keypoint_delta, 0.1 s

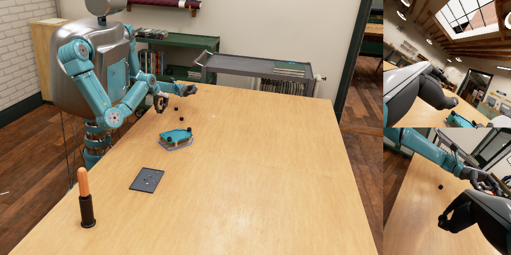R -133 719 1614, -5 100 5, 75 0 66, 7, tips 15 31 125, 16 62 125, 6 45 62. L 1 628 1634, -25 0 -97, -88 42 23, 25, tips 15 -19 124, 15 -75 125, 6 -43 74. Base. Camera 783, 2 45 89, 100 -4 0

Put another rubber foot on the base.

R512498483485496526476497513t500512497i501489497m500500500 L500500500496502501504498499t500500500i500501500m500500500
